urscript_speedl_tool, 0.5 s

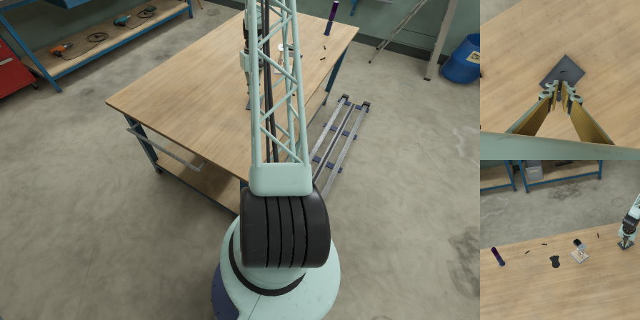R 78 791 999, 6 98 -17, -95 0 -32, 10. Base. Camera 825, 0 82 58, 100 0 0

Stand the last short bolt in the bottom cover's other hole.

speedl(in_tool([0.000, -0.001, -0.024, 0.04, 0.20, -0.19]), a=5)
rq_move(198)
set_base([0.000, 0.000, 0.000])
